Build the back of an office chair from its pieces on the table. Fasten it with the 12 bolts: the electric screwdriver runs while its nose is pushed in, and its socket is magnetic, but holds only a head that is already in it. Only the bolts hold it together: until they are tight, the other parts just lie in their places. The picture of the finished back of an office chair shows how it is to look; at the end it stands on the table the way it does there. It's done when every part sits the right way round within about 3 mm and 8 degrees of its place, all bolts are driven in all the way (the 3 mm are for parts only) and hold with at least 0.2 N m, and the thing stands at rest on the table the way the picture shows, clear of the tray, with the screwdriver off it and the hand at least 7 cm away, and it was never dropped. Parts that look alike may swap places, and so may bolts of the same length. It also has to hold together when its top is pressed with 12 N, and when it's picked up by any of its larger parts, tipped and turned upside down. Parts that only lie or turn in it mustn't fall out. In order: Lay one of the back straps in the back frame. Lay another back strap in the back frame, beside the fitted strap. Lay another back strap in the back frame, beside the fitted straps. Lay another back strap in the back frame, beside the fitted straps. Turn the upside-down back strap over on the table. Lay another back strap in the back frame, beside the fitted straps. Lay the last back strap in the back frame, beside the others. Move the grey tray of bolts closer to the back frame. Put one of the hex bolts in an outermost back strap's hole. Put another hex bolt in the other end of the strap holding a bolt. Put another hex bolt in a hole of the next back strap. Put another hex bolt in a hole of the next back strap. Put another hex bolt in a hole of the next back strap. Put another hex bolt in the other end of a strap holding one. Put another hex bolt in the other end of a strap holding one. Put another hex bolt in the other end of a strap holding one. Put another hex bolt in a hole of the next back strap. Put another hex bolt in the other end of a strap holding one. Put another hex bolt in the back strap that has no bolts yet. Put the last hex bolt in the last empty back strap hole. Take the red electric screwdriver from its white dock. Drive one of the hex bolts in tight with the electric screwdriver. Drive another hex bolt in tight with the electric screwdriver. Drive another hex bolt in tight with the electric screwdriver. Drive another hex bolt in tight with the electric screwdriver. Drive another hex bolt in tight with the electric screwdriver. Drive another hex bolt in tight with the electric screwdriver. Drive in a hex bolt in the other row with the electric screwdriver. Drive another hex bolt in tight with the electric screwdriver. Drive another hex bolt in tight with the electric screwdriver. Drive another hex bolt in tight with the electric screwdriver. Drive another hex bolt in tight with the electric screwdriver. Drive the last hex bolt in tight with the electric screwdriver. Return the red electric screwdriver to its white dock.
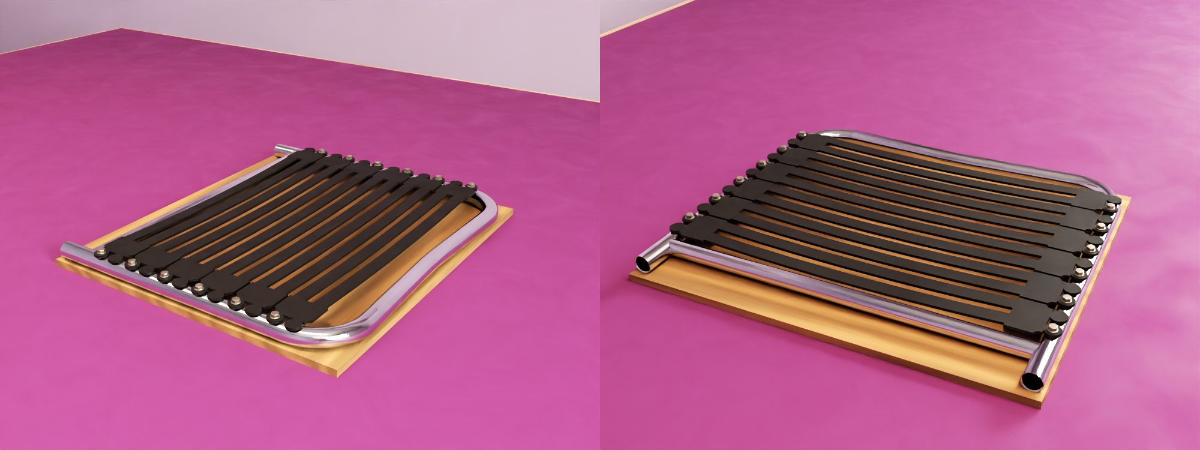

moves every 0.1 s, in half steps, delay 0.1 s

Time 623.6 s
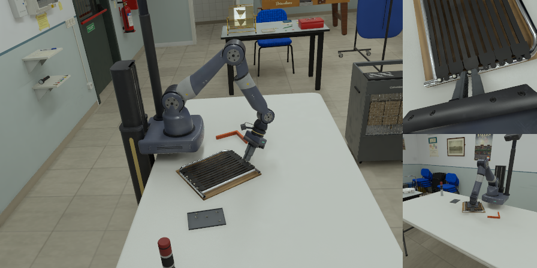C529 R531741616455585474451500587010e525613636

R496488502
R494490502
R496494502
hold
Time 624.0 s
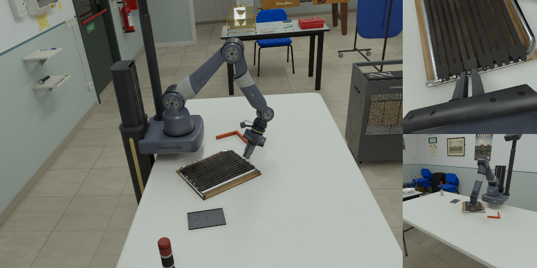C529 R530739616455585474451500587010e523611637

hold
hold
hold
hold
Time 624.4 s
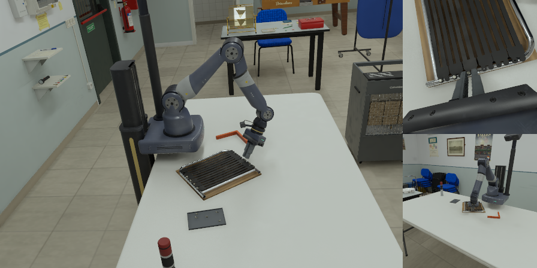C529 R530739616455585474451500587010e523611637

hold
hold
hold
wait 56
R496496496502500500500
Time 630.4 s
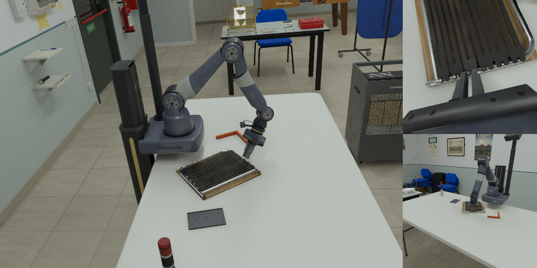C529 R530739616455585474451500587010e523611637

R491488486504502502500
R485480471510506504500
R474480449520510509500
R465484433529514513500
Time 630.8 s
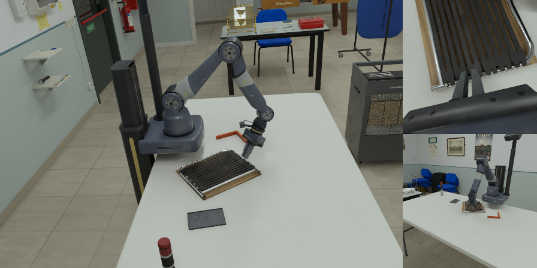C529 R528736612452585480453494588010e521609633

R465488423534516511500
R465492423536516504500
R465498423538518498500
R467500425538516494500
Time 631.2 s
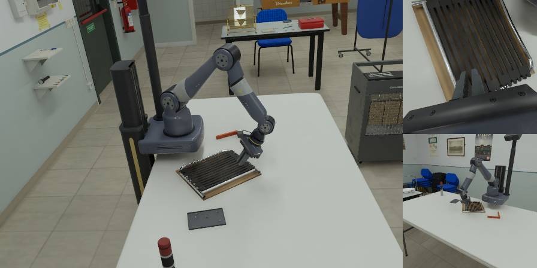C529 R520734595446584510465468588010e515611614

R467500425536514490500
R467498425533514485500
R467500425531512479500
R467502421531510473500
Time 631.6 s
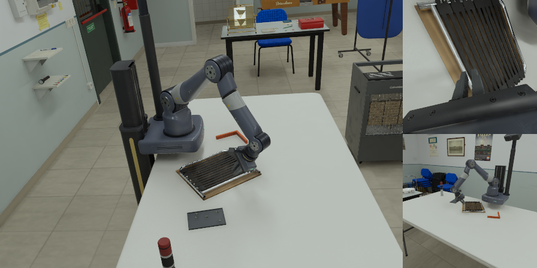C529 R513734579457582538471447580010e506616594

R471504419527508469500
R470504413523506467500
R470500413518502463500
R472498415516500459500
